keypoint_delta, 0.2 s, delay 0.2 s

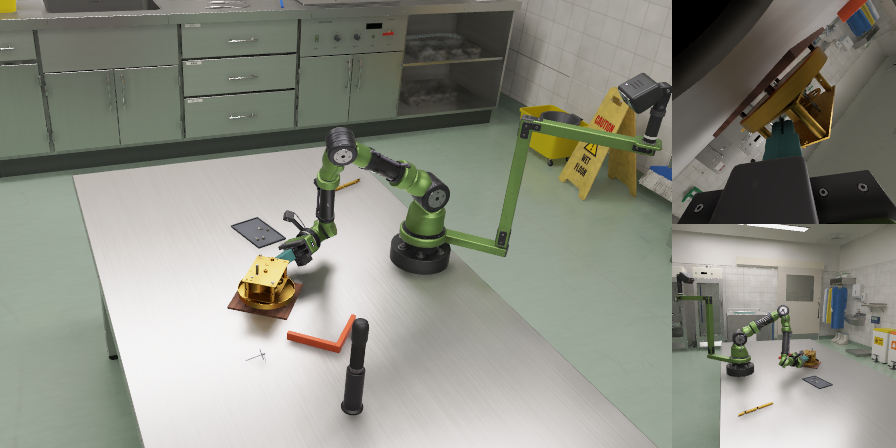R -91 1021 1550, -59 10 -80, 64 -54 -54, 1. Camera 1079, 3 50 87, 100 -7 0

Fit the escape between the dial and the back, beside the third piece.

R492502488504497498497501503
